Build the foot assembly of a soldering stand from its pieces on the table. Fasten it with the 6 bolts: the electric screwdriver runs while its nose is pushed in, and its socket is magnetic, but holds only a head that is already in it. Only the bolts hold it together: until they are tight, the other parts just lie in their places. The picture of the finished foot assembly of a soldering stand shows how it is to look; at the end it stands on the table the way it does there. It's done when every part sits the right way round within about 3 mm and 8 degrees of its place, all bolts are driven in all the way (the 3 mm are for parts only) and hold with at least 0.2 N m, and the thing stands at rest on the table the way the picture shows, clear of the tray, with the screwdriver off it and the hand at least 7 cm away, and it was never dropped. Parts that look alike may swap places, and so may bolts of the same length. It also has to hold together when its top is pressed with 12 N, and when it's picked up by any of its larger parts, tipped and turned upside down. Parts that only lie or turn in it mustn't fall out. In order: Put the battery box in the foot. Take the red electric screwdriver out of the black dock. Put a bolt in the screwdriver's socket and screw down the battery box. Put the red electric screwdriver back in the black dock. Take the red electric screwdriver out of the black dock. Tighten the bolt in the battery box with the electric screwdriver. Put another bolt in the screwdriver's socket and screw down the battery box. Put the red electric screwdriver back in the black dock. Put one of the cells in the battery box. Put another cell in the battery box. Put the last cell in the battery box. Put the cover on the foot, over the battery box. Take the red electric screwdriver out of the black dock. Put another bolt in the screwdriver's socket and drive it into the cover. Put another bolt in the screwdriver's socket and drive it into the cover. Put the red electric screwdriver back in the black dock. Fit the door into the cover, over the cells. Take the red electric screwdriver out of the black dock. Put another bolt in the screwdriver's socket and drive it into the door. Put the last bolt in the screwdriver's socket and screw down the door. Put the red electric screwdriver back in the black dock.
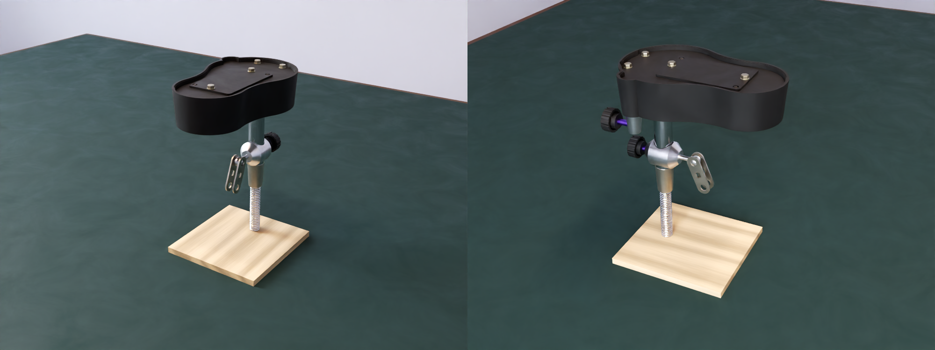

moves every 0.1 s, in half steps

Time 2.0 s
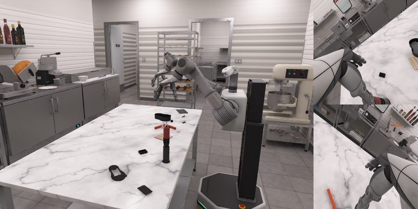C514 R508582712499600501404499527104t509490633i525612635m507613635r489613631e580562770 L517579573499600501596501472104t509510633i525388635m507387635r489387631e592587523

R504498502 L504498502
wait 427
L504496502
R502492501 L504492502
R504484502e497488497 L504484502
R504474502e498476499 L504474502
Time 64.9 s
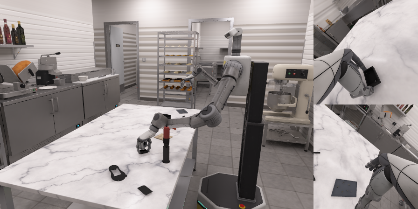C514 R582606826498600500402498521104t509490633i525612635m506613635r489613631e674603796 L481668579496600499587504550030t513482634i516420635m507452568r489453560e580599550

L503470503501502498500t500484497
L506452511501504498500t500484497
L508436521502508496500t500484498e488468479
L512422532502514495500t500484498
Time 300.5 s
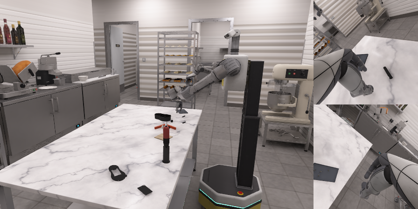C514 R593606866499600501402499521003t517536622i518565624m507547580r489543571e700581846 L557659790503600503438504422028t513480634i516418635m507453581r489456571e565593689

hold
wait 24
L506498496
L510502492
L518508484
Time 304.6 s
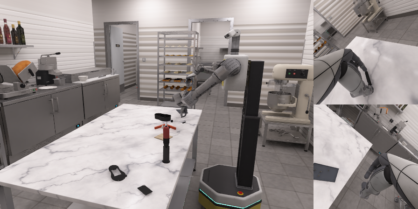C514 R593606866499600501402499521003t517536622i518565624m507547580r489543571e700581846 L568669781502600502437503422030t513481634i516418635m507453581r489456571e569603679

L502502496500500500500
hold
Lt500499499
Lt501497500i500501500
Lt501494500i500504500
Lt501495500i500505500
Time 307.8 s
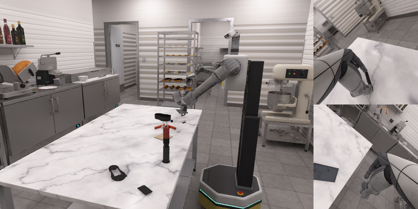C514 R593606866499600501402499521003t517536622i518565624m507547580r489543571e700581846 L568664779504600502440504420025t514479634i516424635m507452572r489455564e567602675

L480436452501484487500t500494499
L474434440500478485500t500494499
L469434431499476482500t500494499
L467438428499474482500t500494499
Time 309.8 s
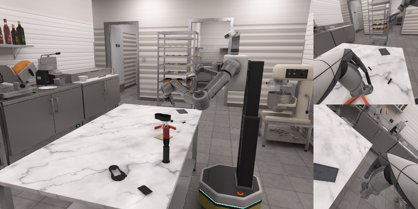C514 R593606866499600501402499521003t517536622i518565624m507547580r489543571e700581846 L533617699543585531541513410025t514479634i516424635m507452572r489455564e575586592

L461492406498472490500t499494499
L463496407498472490500t499494499
L465500407498472490500t499494499
L465502407498472490500t499494499
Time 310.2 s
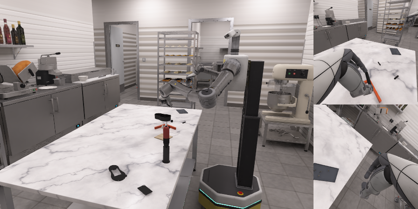C514 R593606866499600501402499521003t517536622i518565624m507547580r489543571e700581846 L525616680541582539559508420025t514479634i516424635m507452572r489455564e583580581

L465506407497474492500t499494499
L466512410496474494500t499494499
L469516414496476494500t499494499
L472520421498478495500t499494499
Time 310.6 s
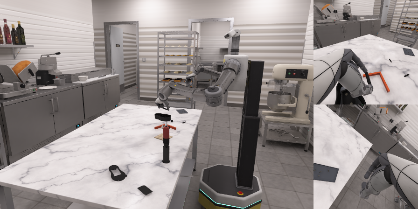C514 R593606866499600501402499521003t517536622i518565624m507547580r489543571e700581846 L517618661538581545574503433025t514479634i516424635m507452572r489455564e590575574

L477520435497482497500t499494499
L481520450496486498500t499494499
L488514468498490499500t499494499
L493508481t499494499
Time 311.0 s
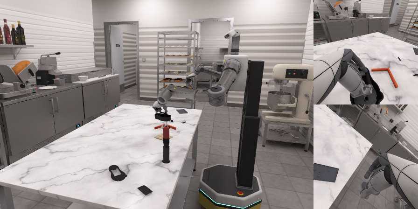C514 R593606866499600501402499521003t517536622i518565624m507547580r489543571e700581846 L513622650535581548581500441025t514479634i516424635m507452572r489455564e593575572

L497502492498498499500t499494499
Lt499494499
L503498499t499494499
Lt499494499
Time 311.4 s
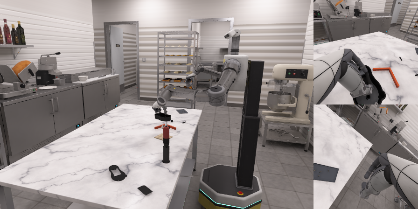C514 R593606866499600501402499521003t517536622i518565624m507547580r489543571e700581847 L512623649535581548581500442025t514479634i516424635m507452572r489455564e593574572

Lt499494499
Lt499494499
Lt499494499
Lt499494499
Lt499494499
Lt499494499
Lt499494499
Lt499494499
Lt499494499
Lt499494499
Lt499494499
Lt499494499
Lt499494499
Lt499494499
Lt499494499
Lt498494499
Lt498494499
Lt498494499
Lt498494499
Lt498494499
Lt498494499
Lt498494499
Lt498494499
Lt498494499
Lt498494499
Lt498494499
Lt498494499
Lt498494499
Lt498494499
L501502503504500506500t498494499
L500506504507500514500t498494499
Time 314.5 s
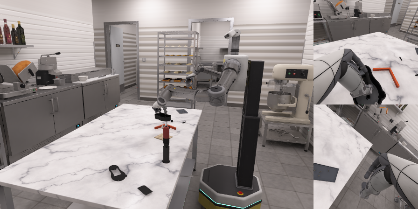C514 R593606866499600501402499521003t517536622i518565624m507547580r489543571e700581846 L512623650533581548581501442025t514479634i516424635m507452572r489455564e593575572

L501510503507500514500t498494499
L501510503504500511500t498494499
L501508503t498494499
L502506501t498494499
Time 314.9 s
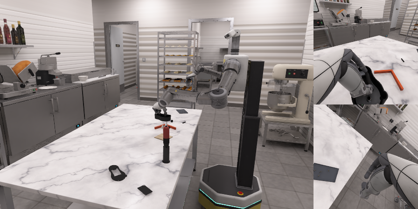C514 R593606866499600501402499521003t517536622i518565624m507547580r489543571e700581846 L511625650527582551581509442025t514479634i516424635m507452572r489455564e596578572

L505504498498500499500t498494499
L506500496499500497500t498494499
L505498498497500497500t498494499
L503500499497500497500t498494499
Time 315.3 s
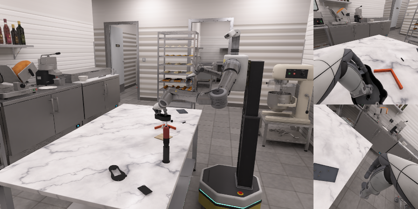C514 R593606866499600501402499521003t517536622i518565624m507547580r489543571e700581846 L512626650528582550581508442025t514479634i516424635m507452572r489455564e596578572

L503502499495500496500t498494499
L503502499496500494500t498494499
L501500498496502494500t498494499
L501500498495502496500t498494499i501507499
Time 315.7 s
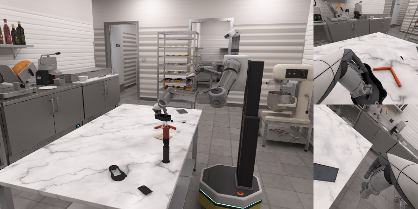C514 R593606866499600501402499521003t517536622i518565624m507547580r489543571e700581846 L512627650532582548581503441024t514478634i516423635m507452572r489455564e594577573

Lt498494499
Lt498495500
Lt498495500
Lt498495500
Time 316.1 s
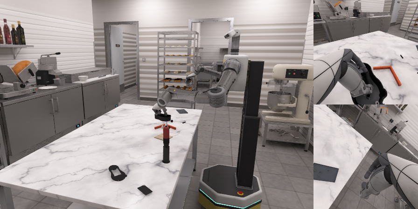C514 R593606866499600501402499521003t517536622i518565624m507547580r489543571e700581846 L512627650533582546581501441024t514478634i517423636m507452572r489455564e593576573

Lt498495499
L503500499t498495499
Lt498496499i500505499
Lt499499500i500501500
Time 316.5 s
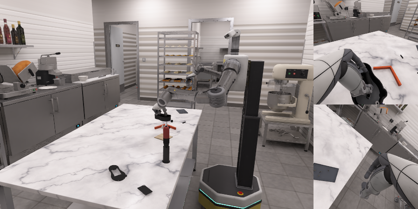C514 R593606866499600501402499521003t517536622i518565624m507547580r489543571e700581846 L512627650533582546581501441024t514478634i517423636m507452572r489455564e593576573

Lt500501500i500499500
hold
Lt500502500i501499500
Li500499500
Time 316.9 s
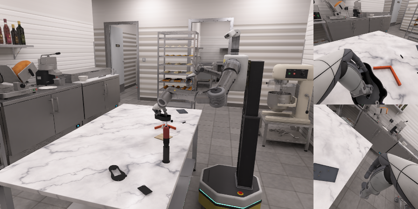C514 R593606866499600501402499521003t517536622i518565624m507547580r489543571e700581846 L512627650533582546581501441027t514479634i517421636m507452572r489455564e593576573

Lt499503500i500497500
hold
Lt500501500m500500502r500500502
Lm500501505r500501504
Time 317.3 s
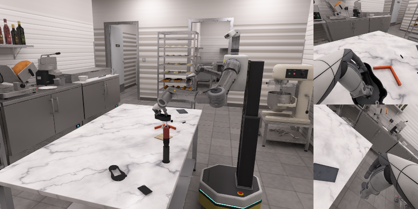C514 R593606866499600501402499521003t517536622i518565624m507547580r489543571e700581846 L512627650533582546581501441030t513482634i517418636m507452572r489455564e593576573

Lm500501506r500501505
Lt500499500m500501505r500501504
L503496499m500500503r500501503
L503488499m500500502
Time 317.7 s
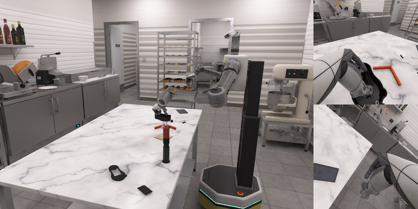C514 R593606866499600501402499521003t517536622i518565624m507547580r489543571e700581846 L512627650533582546581501441029t513481634i517418636m507453579r489457570e593576573

L501480498r500500501
L494472493m500500501
L486470483500502500500t500501500i500499500
L474476466500504500500
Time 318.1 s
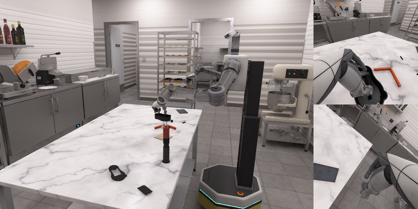C514 R593606866499600501402499521003t517536622i518565624m507547580r489543571e700581846 L511622648533583546580501440029t513481634i517418636m507453580r489457571e592574572

L466484454502504501500i500499500
L469490457502504501500t500501500i500499500
L476494470500504500500t500501500
L490496484
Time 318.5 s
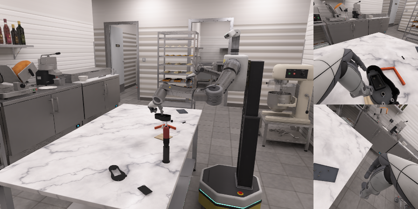C514 R593606866499600501402499521003t517536622i518565624m507547580r489543571e700581846 L504620640534582546579502438031t513482634i517416636m507453580r489457571e588573574

hold
L503498499
hold
hold
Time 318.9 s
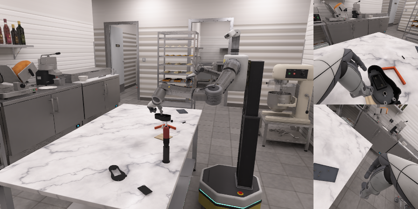C514 R593606866499600501402499521003t517536622i518565624m507547580r489543571e700581846 L504620640534582545578502438031t513482634i517416636m507453580r489457571e588573574

hold
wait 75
L504498500496500505500
L505498502489500510500
L506496505478500519500
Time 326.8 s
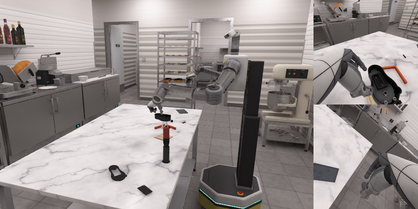C514 R593606866499600501402499521003t517536622i518565624m507547580r489543571e700581846 L504620640531585542578502438031t513482634i517416636m507453580r489457571e589572573

L509496509469500525500
L511496509462500531500
L512496512459500532500
L512496512458502534500
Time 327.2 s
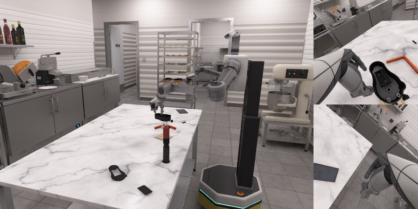C514 R593606866499600501402499521003t517536622i518565624m507547580r489543571e700581846 L505620641513598518578501437031t513482634i517416636m507453580r489457571e592566570

L511498514458502534500
L512500512459500532500
L508498510462500531500
L506498505471500524500
